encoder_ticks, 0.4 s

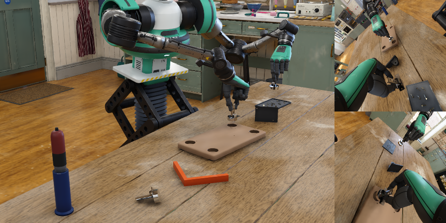R joints 101 35 -110 98 116 -42 -46, 459 3 96, 2 0 -100, -6 100 0, 4, tips 15 33 124, 16 60 125, 7 44 65, -10 42 57, -22 41 52. L joints 10 47 16 113 85 -98 -51, 405 323 142, 0 0 -100, -36 93 0, 3, tips 15 -34 124, 16 -60 125, 7 -44 66, -10 -42 58, -22 -41 53. Torso joints 231. Base. Camera 1516 -1206 594, -73 61 -31, 65 76 -1
3199,2443,802,3162,3369,1576,1526,4,15,33,124,16,60,125,7,44,65,-10,42,57,-22,41,52,2160,2582,2231,3333,3011,937,1463,3,15,-34,124,16,-60,125,7,-44,66,-10,-42,58,-22,-41,53,231,0,0,2048

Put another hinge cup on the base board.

3186,2438,807,3151,3371,1571,1506,0,15,40,122,17,53,124,7,44,65,-11,42,58,-21,41,52,2160,2582,2230,3332,3011,937,1463,0,15,-41,122,17,-53,123,7,-44,66,-10,-42,58,-21,-41,53,231,0,0,2048
